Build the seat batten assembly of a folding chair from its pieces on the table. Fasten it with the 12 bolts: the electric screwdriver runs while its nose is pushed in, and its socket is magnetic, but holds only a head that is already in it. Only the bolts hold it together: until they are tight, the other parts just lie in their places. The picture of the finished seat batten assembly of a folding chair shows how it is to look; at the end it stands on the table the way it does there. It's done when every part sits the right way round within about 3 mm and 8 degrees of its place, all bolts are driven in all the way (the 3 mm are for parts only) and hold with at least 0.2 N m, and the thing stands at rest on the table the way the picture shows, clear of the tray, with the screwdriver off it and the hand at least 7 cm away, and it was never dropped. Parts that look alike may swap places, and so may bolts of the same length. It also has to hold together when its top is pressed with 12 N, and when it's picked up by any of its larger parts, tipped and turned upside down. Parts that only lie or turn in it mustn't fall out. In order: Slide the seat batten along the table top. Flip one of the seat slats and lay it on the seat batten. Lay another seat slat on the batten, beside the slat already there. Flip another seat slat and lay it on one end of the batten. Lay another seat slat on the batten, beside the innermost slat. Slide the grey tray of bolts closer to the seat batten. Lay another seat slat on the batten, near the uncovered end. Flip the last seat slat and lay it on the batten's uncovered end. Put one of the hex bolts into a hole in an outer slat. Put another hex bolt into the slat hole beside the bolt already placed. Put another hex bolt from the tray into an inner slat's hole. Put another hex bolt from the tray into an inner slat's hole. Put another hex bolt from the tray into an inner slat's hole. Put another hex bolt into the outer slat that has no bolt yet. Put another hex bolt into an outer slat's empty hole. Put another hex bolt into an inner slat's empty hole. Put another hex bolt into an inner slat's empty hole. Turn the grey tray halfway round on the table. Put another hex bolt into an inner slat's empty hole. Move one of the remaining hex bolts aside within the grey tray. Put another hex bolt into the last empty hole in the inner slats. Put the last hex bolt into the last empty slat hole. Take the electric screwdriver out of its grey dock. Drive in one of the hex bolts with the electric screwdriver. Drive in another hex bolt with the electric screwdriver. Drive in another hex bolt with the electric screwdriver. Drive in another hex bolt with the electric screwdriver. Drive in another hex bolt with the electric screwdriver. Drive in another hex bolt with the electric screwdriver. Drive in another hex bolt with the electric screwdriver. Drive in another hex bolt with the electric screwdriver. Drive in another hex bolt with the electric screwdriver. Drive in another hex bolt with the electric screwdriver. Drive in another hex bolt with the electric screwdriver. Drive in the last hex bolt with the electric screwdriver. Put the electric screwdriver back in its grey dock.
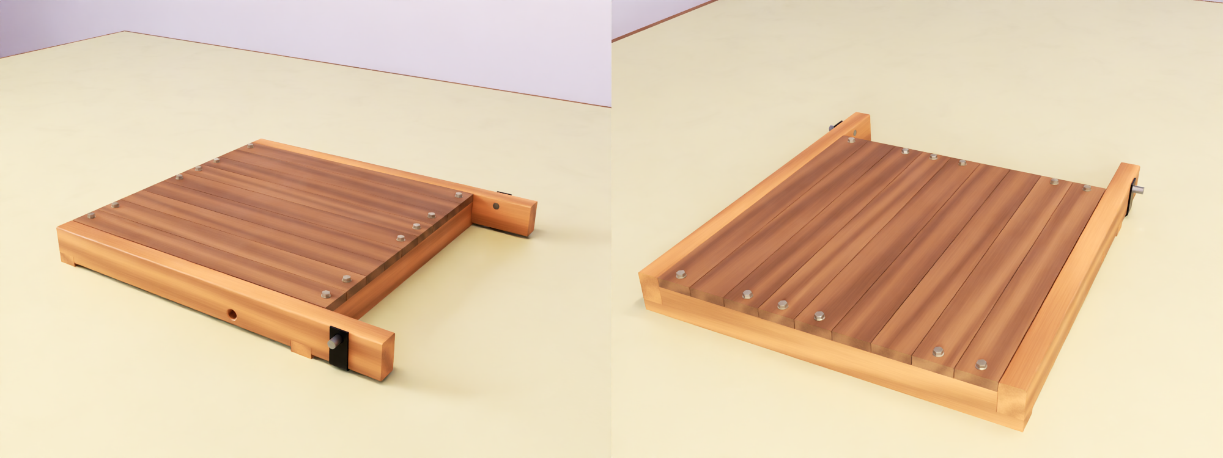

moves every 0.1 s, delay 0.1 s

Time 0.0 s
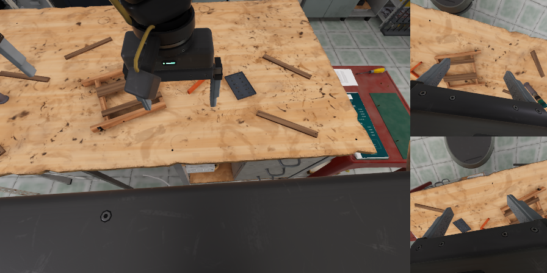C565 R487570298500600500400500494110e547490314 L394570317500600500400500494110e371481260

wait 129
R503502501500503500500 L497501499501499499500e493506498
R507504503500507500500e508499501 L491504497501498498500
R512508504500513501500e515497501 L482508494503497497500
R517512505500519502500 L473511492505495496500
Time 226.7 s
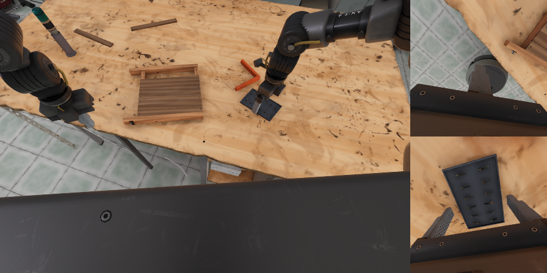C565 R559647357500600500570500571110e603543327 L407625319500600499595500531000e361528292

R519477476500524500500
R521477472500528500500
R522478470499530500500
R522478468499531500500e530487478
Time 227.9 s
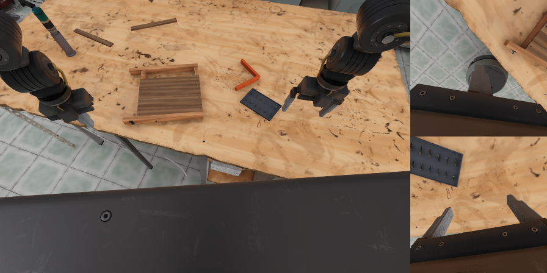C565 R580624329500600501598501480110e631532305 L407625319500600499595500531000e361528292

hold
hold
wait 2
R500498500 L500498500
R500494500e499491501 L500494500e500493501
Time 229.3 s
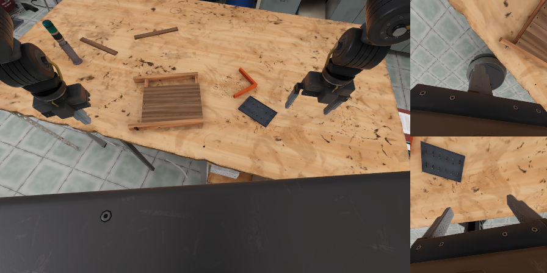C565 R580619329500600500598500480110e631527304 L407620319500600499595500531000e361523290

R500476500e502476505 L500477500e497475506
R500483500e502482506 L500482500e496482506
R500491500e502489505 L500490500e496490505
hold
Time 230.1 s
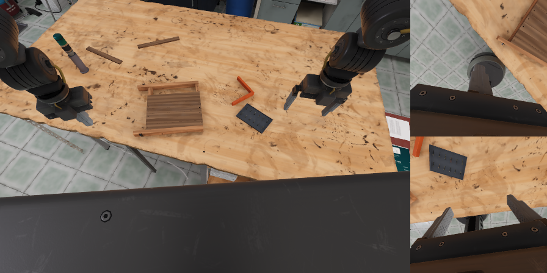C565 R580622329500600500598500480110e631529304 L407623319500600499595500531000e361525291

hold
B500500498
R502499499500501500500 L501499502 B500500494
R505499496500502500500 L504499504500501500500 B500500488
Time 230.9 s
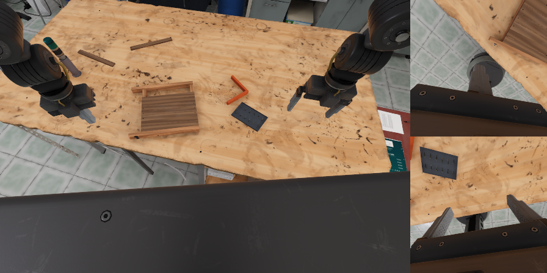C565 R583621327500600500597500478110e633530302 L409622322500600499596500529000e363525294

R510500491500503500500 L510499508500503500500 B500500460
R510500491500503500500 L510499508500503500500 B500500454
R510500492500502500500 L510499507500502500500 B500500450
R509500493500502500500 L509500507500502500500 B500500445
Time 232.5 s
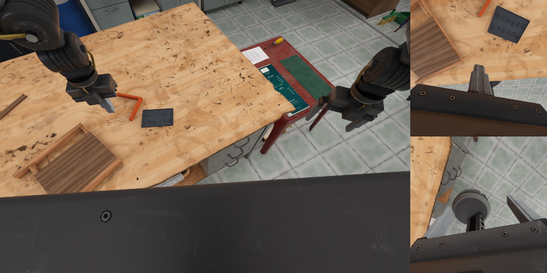C565 R595621316500600500594500465110e647534281 L422622332500600499598500518000e379525309

L502500500 B500500413
B500500413
R499499500 L499500499 B500500414
R499499501 B500500415
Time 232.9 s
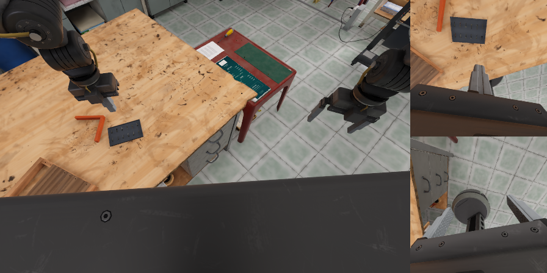C565 R596621315500600500594501465110e645534286 L423622332500600499599500517000e376525306

R499499501 B500500415
R498500501 L499499498 B500500419
R497500502500499500500 L497500497 B500500420
R496500503 L495500497500499500500 B500500424
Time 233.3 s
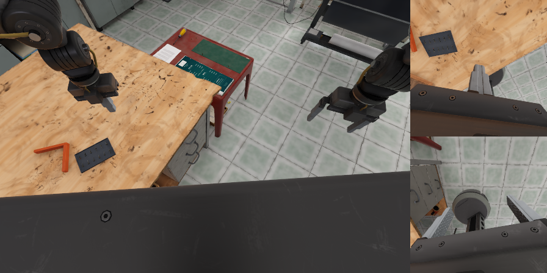C565 R595621316499600500594501465110e646534282 L422622332500600499599500517000e377525308

R495499503500499499500 L494500497500498500500 B500500426
R495499504500499499500 L494500496 B500500430
R495500504500498500500 L494500495501499500500 B500500433
R495500505 L494499495500498500500 B500500437
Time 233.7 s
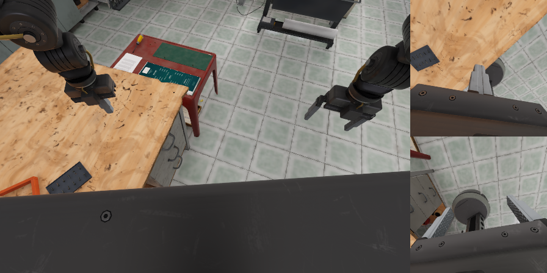C565 R594621317500600500594500467110e643533289 L421623330500600499598500519000e374525304

R494500505500498500500 L493499495500498500500 B500500441
R493500506500498500500 L492500495500498500500e495497494 B500500446
R492500507500498500500 L492500494500498500500 B500500451
R491499507500498500500e492494510 L491500493500498500500 B500500456
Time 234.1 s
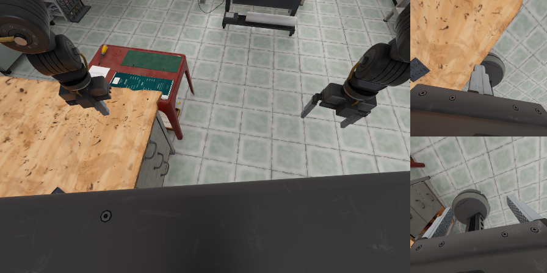C565 R591621320500600500595500470110e642533291 L417622328500600499598500522000e372524303

R491499507500498500500 L491500493500498500500 B500500461
R491499507500498500500 L490500493500497500500 B500500467
R490500507500497500500 L490500492500497500500 B500500472
R490500508500497500500 L490500492500498500500 B500500477
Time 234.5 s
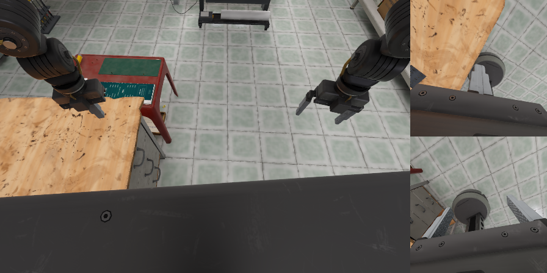C565 R587621323500600500596500473110e638531296 L414622325500600499597500525000e368525299

R490500508500497500500 L491500492500498500500 B500500483
R490500508500497500500 L490500492500497500500 B500500489
R489499508500497500500 L490500491500497500500
R489499507500498500500 L490500491500497500500 B497500499
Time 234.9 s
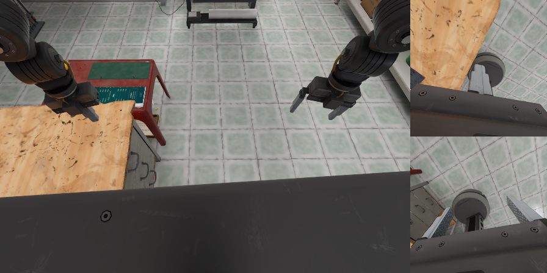C565 R583621327500600500597500477110e633530302 L410622322500600499596500529000e363525293

R491499506500498500500 L492501492 B490500500
R495500503 L495500494500499500500 B481500500
R498499499 L498498495 B473500500
B465500500
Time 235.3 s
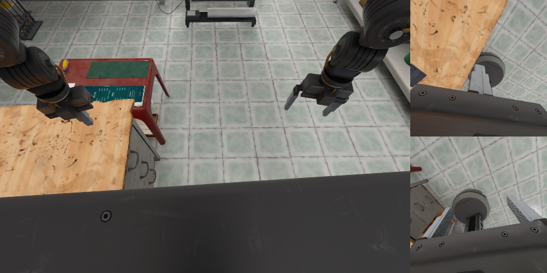C565 R580621328500600499598500480110e631530303 L407623319500600499595500531000e361526290

B458500500
B451500500
B444500499
R501499498 B440500499
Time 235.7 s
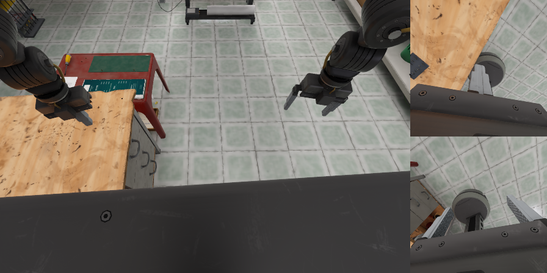C565 R580621329500600499598500480110e631530304 L407623319500600499595500531000e361526290

B436500499
B431500499
B429500499
R500499498 B430500499
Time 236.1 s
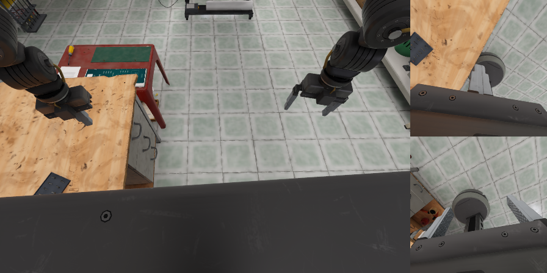C565 R580621329500600500598500480110e631530300 L407622319500600499595500531000e361526287

B429500499
B430500499
B431500499
B433500499
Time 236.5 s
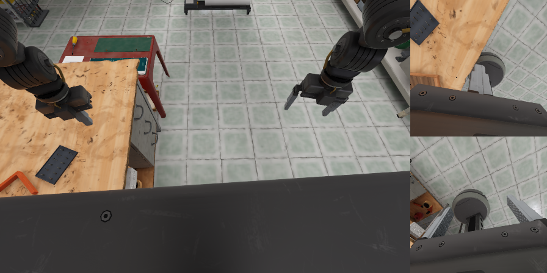C565 R580621329500600500598500480110e631530304 L407622319500600499595500531000e361526291

B438500499
B443500499
L500501502 B449500499
B455500499
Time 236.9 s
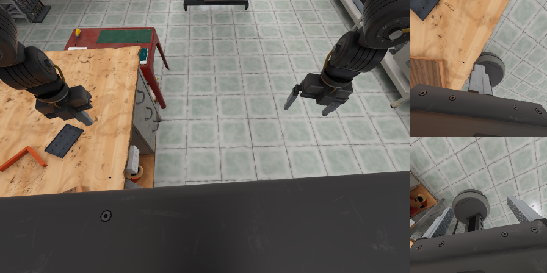C565 R580621329500600500598500480110e631530305 L407622320500600500595500531000e361526292

B463500500
R499500502 L499500500 B471500500
B480500500
B488500500
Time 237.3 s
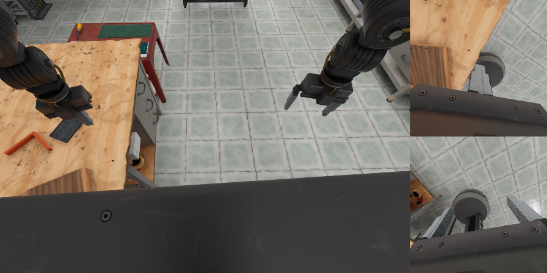C565 R580621329500600500598500480110e631530305 L407622320500600500595500531000e360526291

L500502503 B495500501
R498501503500499500500 L499501501500499500500 B500500508
R493501506500498500500 L494500495500498500500 B501500519
R485500510500496500500 L487500488500496500500 B500500533
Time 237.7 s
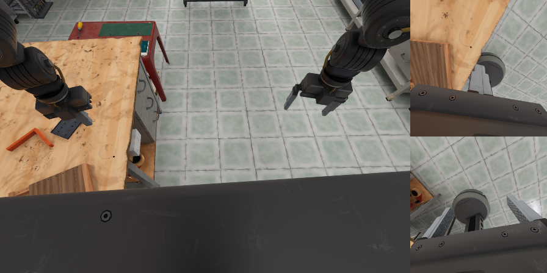C565 R579621329500600500598500480110e628530307 L406622319500600500595500532000e358526288

R478499512500495499500 L481501482500495500500 B500500544
R476498513500495499500 L480501480500494500500 B500500554
R478499512500495500500e480495516 L482501482500495499500 B500500562
R482500511500495501500 L486500484500496500500 B500500569
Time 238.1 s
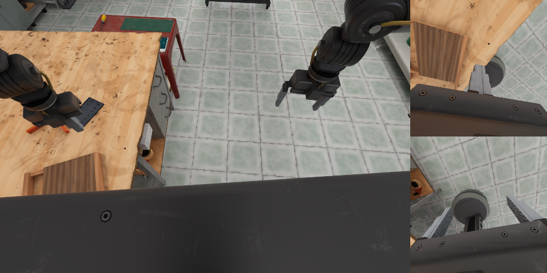C565 R573621334500600500599500486110e624529311 L401622313500600499593500538000e355527283

R485500509500496500500 L489499485500496500500 B500500575
R487500506500497500500 L491499488500497500500 B500500577
R491499504501498500500 L493500492500498500500 B500500578
R495499503 L496500495 B500500578
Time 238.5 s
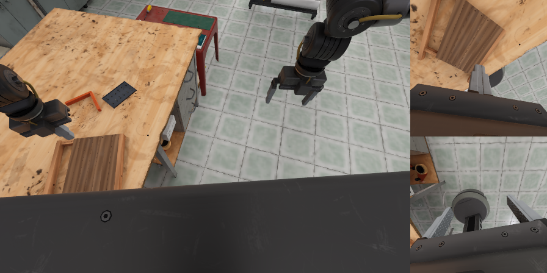C565 R565622338500600499600500492110e614528320 L395623307501600500590500543000e348530270

R499500501 B500500575
R503500499 L503499501 B500500570
R507500496500501500500 L506499506500501500500 B500500563
R511500494500503500500 L508499510500502500500 B500500555
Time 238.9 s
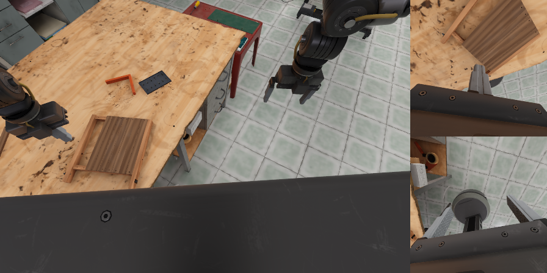C565 R565622339500600500600500493110e617528317 L395623306501600500590500543000e349530274

R515501492500504500500 L511500512500503500500 B500500545
R518500490500504500500 L514500514500504501500 B500500533
R521500488500504500500 L516499517500505501500e516492523 B500500522
R523500486500505500500 L518499518500506500500 B500500510
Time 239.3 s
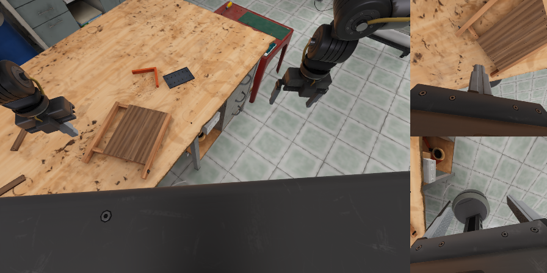C565 R571621335500600500599500488110e623529312 L400623312500600499592500539000e355528282

R522501486500506501500 L518499518500506500500
R518500488500505501500 L516500515500504500500
R512500491500503500500 L511500510500503500500
R506500495 L505500505
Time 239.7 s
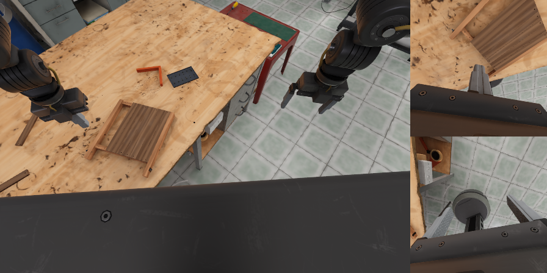C565 R579621330499600500598501480110e630530305 L406622318500600499595500532000e360526291

hold
hold
L500500500
hold
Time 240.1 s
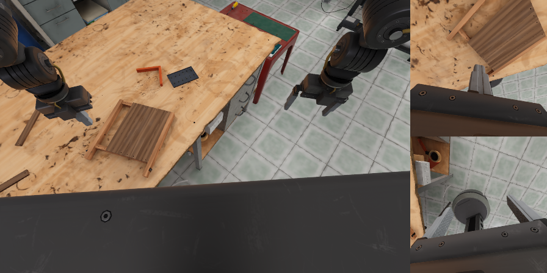C565 R580621329500600500598500480110e631530304 L407623319500600499595500531000e361526291

hold
hold
hold
hold
hold
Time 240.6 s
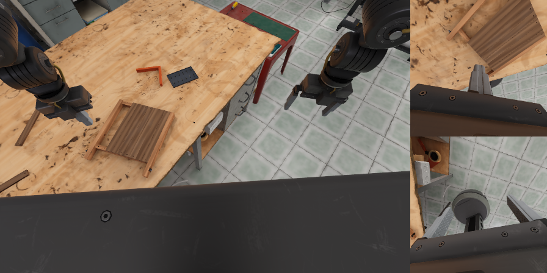C565 R580621329500600500598500480110e631530304 L407622319500600499595500531000e361526291

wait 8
L495502498500502500500
L488504496500504500500
L478509492500507500500
L470514489500509500500
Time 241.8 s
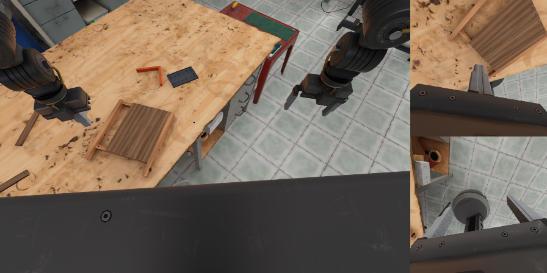C565 R580621329500600500598500480110e631530304 L405623319500600499596500529000e359527289

L462519485500512500500e475523467
L456520483500515500500
L453520481500516500500
L452520481500516500500
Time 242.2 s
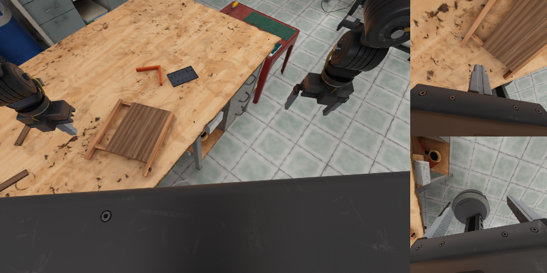C565 R580620329500600500598500480110e631529304 L388630312500600499600500509000e347536272

L452521482500516500500
L451520484501516500500
L451520484501516501500
L452520483500516501500
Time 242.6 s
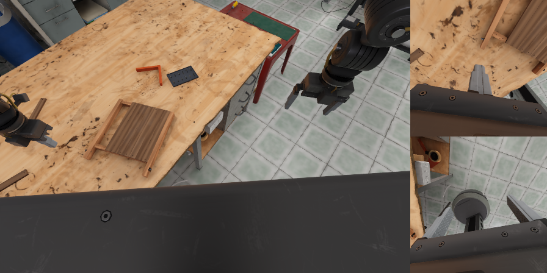C565 R580620329500600500598500480110e631530304 L370638306501600499599499489000e342542259

L451520482500516500500
L451521482500516500500
L452521482500516501500
L453521483500516501500
